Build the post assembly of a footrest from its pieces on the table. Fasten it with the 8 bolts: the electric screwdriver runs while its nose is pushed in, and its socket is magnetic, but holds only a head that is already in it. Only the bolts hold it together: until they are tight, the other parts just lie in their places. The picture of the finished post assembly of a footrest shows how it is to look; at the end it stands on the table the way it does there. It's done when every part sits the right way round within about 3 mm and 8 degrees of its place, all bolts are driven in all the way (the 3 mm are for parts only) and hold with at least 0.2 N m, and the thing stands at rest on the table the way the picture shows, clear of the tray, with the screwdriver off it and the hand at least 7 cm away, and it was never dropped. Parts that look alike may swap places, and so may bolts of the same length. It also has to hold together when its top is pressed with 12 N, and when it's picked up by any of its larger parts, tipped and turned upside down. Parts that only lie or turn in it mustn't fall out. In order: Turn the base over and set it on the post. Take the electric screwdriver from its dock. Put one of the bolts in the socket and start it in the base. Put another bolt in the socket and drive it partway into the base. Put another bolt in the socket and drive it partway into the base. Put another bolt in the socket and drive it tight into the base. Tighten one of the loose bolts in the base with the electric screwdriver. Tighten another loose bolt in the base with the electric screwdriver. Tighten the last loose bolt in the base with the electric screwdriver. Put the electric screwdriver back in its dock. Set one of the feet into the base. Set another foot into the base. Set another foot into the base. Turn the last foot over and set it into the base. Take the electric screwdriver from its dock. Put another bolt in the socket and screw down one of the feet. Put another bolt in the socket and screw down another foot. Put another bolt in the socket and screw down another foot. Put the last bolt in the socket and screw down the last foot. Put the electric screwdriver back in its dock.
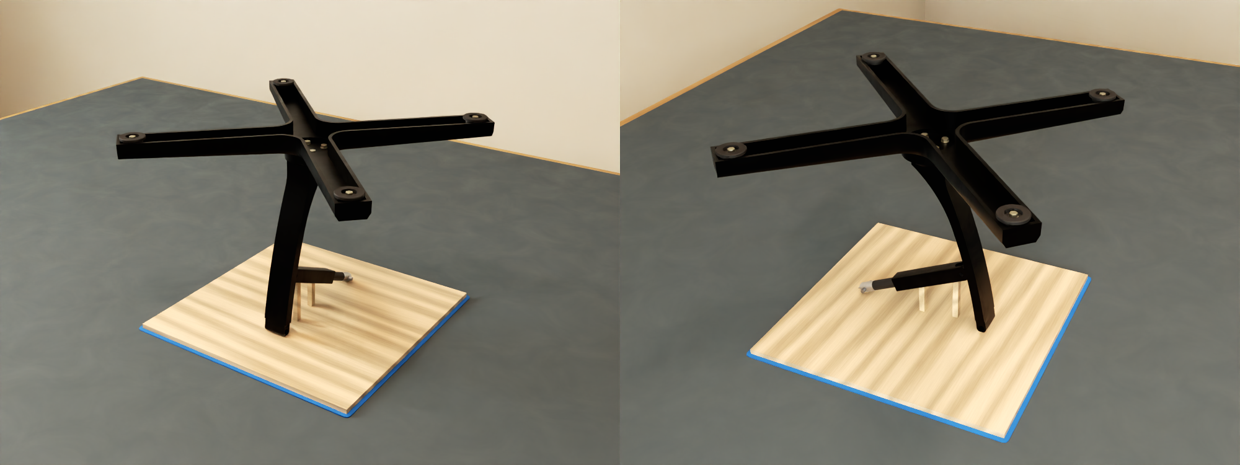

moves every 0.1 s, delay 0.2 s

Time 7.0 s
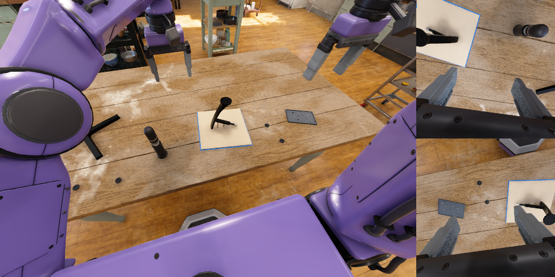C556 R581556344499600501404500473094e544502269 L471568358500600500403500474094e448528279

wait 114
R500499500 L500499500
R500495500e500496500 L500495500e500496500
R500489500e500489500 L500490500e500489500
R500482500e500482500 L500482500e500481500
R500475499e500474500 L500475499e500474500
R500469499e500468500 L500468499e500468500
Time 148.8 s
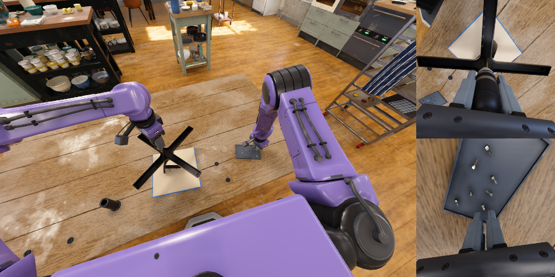C556 R573683358518598512444500583010e546553323 L451614321499600500424500564035e389544267

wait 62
R500501500500501500500
R499503499500504500500
R498505498500507500500
R498506498
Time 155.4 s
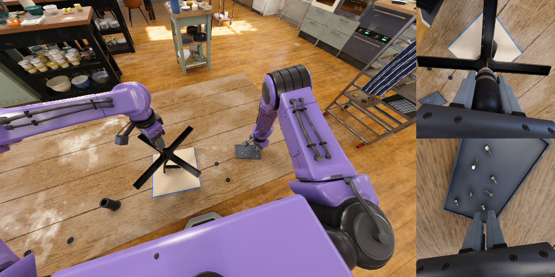C556 R573684358518598511446500584010e546553324 L451614321499600500424499565035e389544267

R498506498500504500500
R499505499
R500505500
R500505501
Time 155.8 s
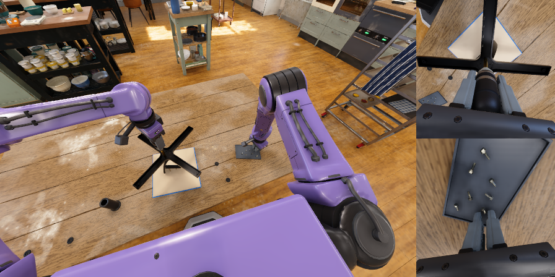C556 R572685358518598511450500586010e545555324 L452614321499600500424500565035e389544267

R500505501
R500500500 L500499500
hold
L500500501
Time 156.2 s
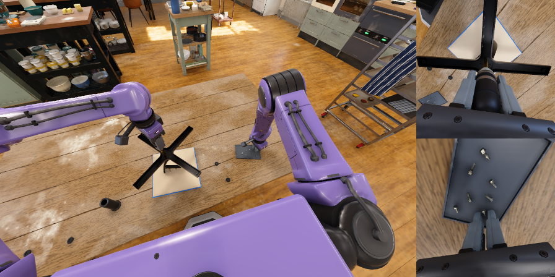C556 R572686358518598511450500587010e545556324 L452614321500600501424499565035e389544267

hold
hold
hold
hold
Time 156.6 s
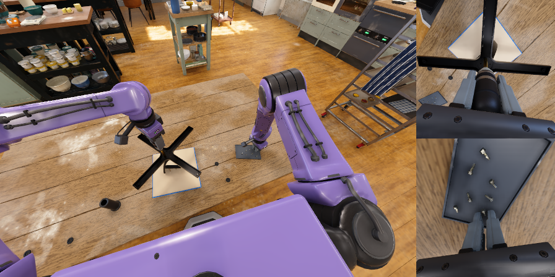C556 R572686358518598511450500587010e545556324 L452614321499600500424500565035e389543267

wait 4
R499501501
R499501501500500500490
hold
R500501500
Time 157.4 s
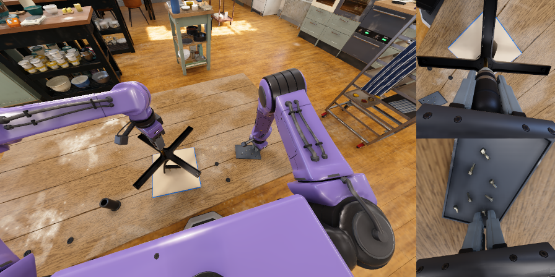C556 R572686358518598511450500587002e545556324 L452614321499600500424500565035e389543267

hold
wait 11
R499495500
R498483499
R489475496499501505500
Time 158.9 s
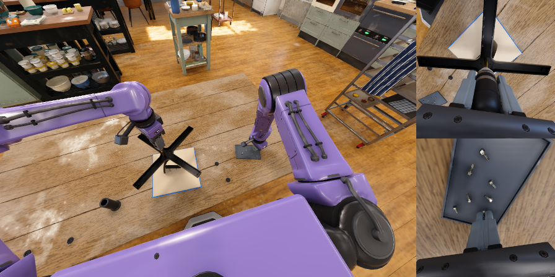C556 R572686358518598511450500587002e545556324 L452614321499600500424500565035e389543267

R473475491498504512500
R458483486497505518500
R447493484497506522500
R443500483496507524500
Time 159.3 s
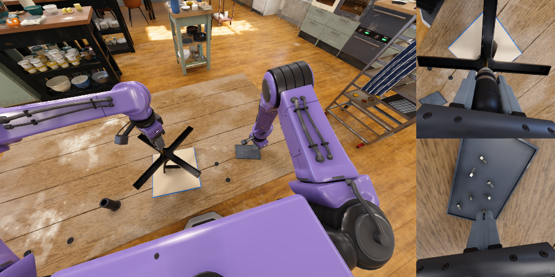C556 R568679356512599509452497588002e548547322 L452614321500600500424500565035e389543267

R442502483495507525500
R442500483495507526500 L500499500
R442497482495507526500 L500495500
R442494481494507525500 L502485501
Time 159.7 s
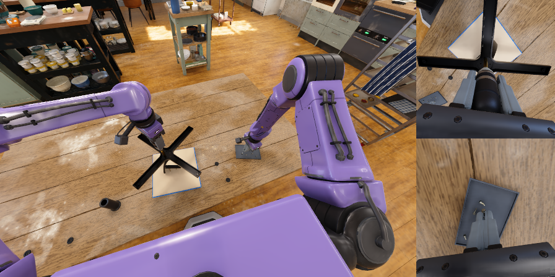C556 R550679351487599505460490591002e561545322 L452614321499600500424500565035e389543267

R444492482494507525500 L504470502500498500500
R445489483493506525500 L516465505500494500500
R448486483493506525500 L535473509500487500500e529481514
R450483484492506525500 L552485513500482500500
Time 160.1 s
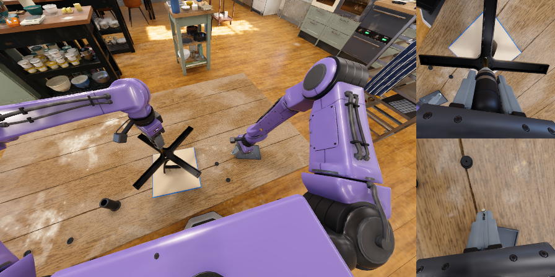C556 R532677345461592501470486595002e575550321 L452609321499600500423500564035e391539266

R452481484492506525500 L562494515501478500500
R454479484491505525500 L566498515501477500500e555487528
R455476484491505525500 L568499514501476500500
R457474483491505525500 L565505513501477500500
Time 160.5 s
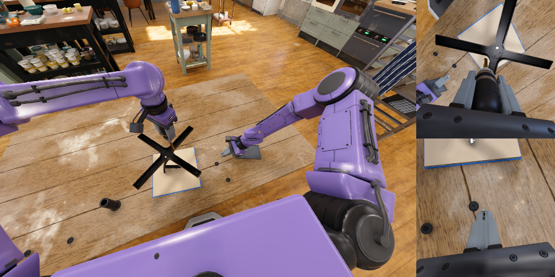C556 R514671339436576496481488597002e584556319 L470604326499600500411499545035e406534274

R459472484490505524500 L560515512501479499500e554503522
R465473485490504523500 L547526510501483499500
R471475487491503520500 L531535506
R477479489493502517500 L515536503
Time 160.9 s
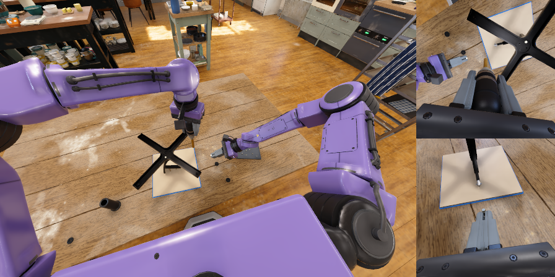C556 R501663334418557493488495599002e591565318 L490608330499600500403499522035e424534282

R483484492495502512500 L505530500
R489489494497501508500 L500520500
hold
L500504500500499500500
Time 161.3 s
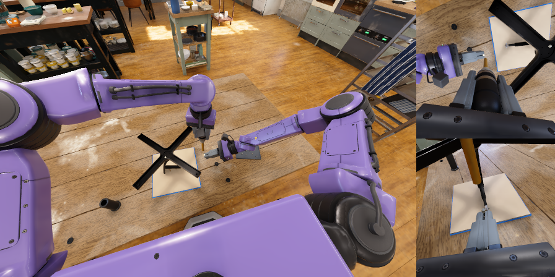C556 R495657331410543492491499600002e594570317 L494618331499600500402499518035e428537285

hold
hold
L499499499
hold
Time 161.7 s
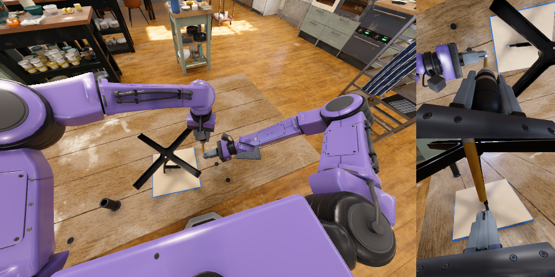C556 R494657331409541492491500600002e594570317 L494619331499600500402499517035e428538285

hold
hold
L500499500
hold
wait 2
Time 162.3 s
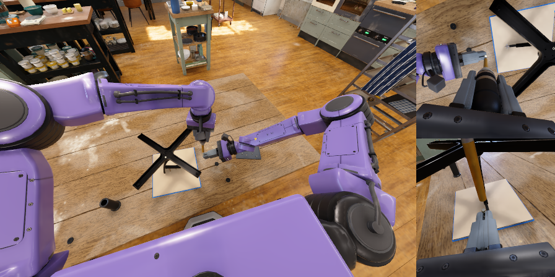C556 R494657331409541492491500600002e594570317 L494619331499600500402499517035e428538285

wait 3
L500501499
L499507498e497506502
L499511497
L499513497
L499511497
L499509497
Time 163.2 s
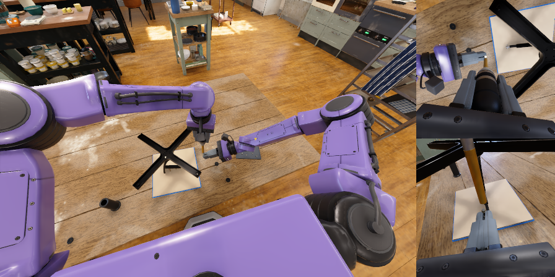C556 R494657331409541492491500600002e594570317 L494621330499600500402499517035e428539286

R500499500 L500506498
L500504499
L500503500
hold
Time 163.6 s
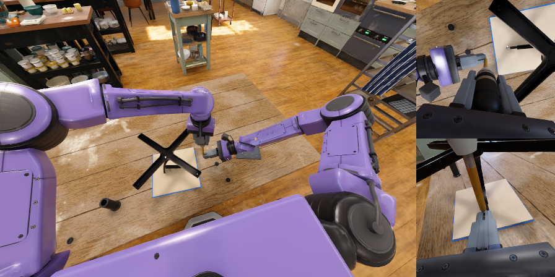C556 R494657331409541492491500600002e594570317 L493625330499600500402499517035e428540286

R500498499500500501500
R500498499
hold
hold
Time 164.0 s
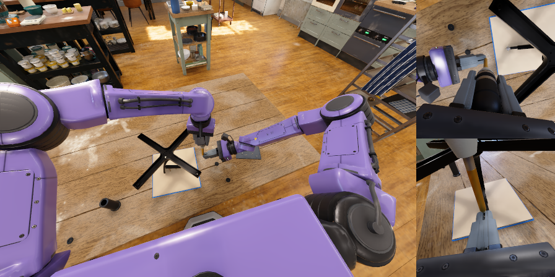C556 R494657331409541492491500600002e594570317 L494625330499600500402499517035e428540286

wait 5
L500501500500506500500
L500501500500518500500
L500500500500529500500e492512504
L500500500501537500500
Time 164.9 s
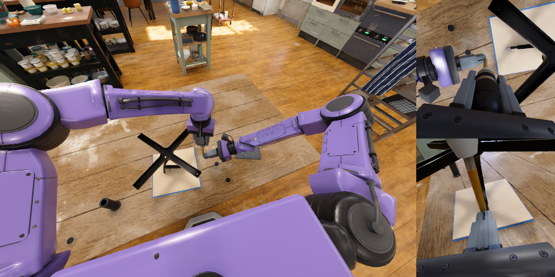C556 R494657331409541492491500600002e594570317 L494625330499600500403499523035e428541286

L500501499500540499500
L499501499500541499500
L500500500500540499500e490517505
L500500500500540500500
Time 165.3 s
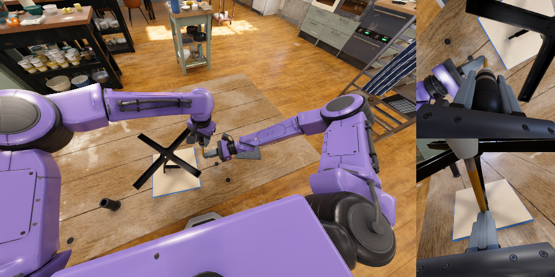C556 R494657331409541492491500600001e594570317 L493625330500600500421500561035e425545288

L500500500500540500500
L500500500500541499500e493517504
L500500500500541499500
L500499500500541500500e493518503
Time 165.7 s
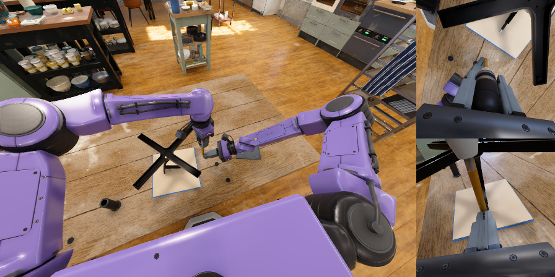C556 R494657331409541492491500600002e594570317 L493625330500600500461500592035e422550289

L501499499500535500500
L501499499500523500500
hold
hold
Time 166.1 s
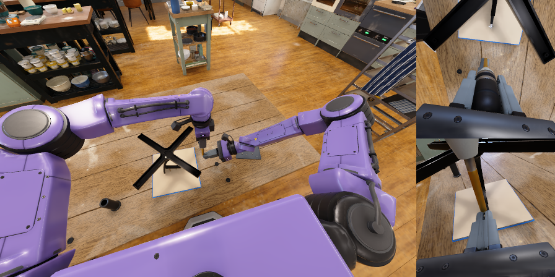C556 R495657331409541492491500600002e594570317 L493625330499600500493500600035e421555290

L500499500500501499500
hold
hold
hold
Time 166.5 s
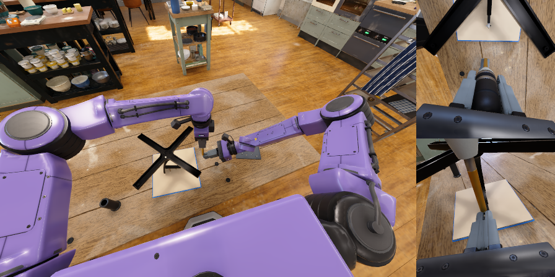C556 R495657331409541492491500600002e594570317 L493625330500600500497500600035e421555290

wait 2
L500500499
L500500499501499499500
L500501499501490500500
L501500500500477500500
L501500500500467500500e504489498
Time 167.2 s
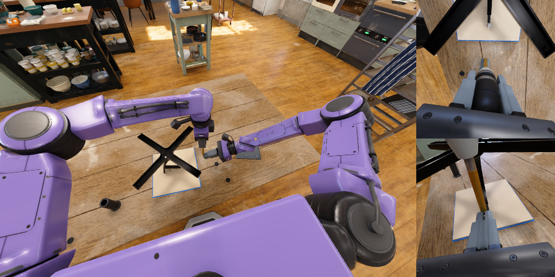C556 R495657331409541492491500600002e594570317 L493625329500600501494499600035e421555290

L501500500500462499500
L500500500500460499500
L500500500500460499500
L500500500501460500500e506486496
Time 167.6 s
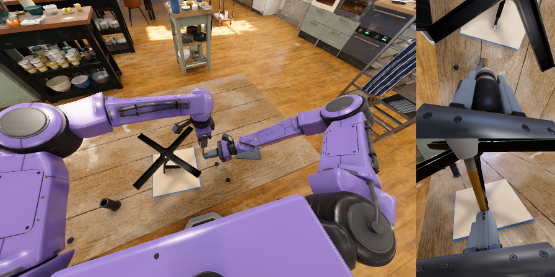C556 R495657331409541492491500600002e594570317 L493625330499600500462500593035e422551289

L500500500501460500500
L500500499501459500500
L500500500500459499500e506487496
L500500500500459499500
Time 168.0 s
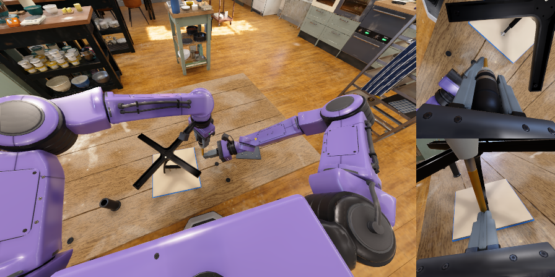C556 R495657331409541492491500600000e594570317 L493625330499600500422499563035e425546288

L500500500500460499500
L501499500500470499500
L501499500501482499500
hold
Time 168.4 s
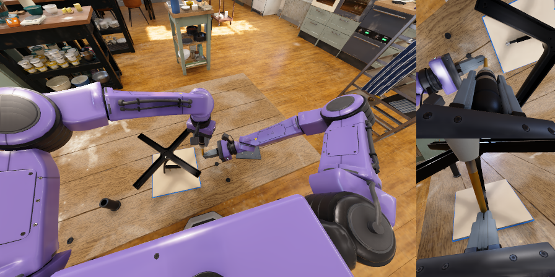C556 R494656331409541492491500600001e594570316 L493625330499600499403499524035e428541286

hold
hold
hold
hold
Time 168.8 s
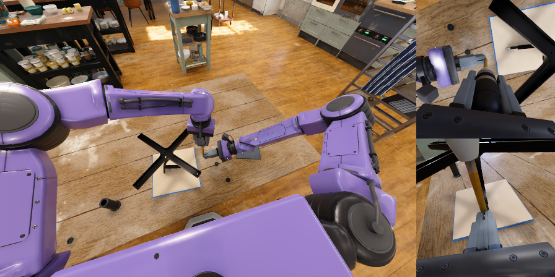C556 R495656331409541492491500600002e594570316 L493625330499600500402499517035e428540286

hold
hold
L500500500
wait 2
R499500500500500500514
R499500500500500500511 L501500500
L500500500500500500500
L500499499
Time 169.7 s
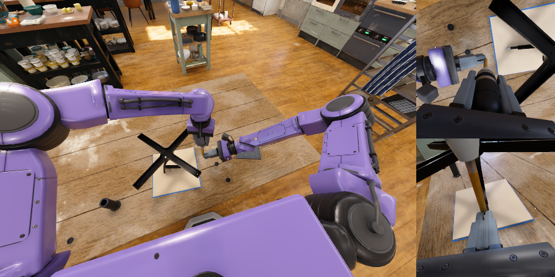C556 R494656331409541492491500600015e594570317 L494626330500600500402500517035e428540286

hold
hold
hold
hold
hold
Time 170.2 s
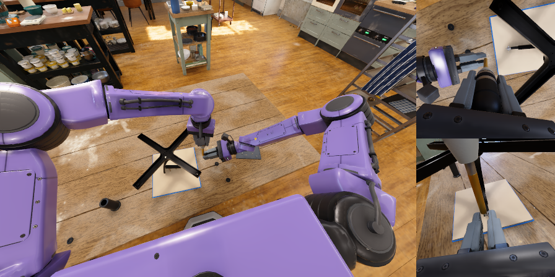C556 R494657331409541492491500600013e594570317 L494626330500600500402500517035e428540286

hold
L500499500
hold
hold
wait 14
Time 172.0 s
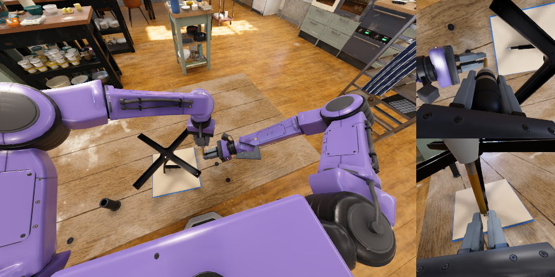C556 R494657331409541492491500600013e594570317 L494626330500600500402500517035e428540286

hold
hold
hold
hold
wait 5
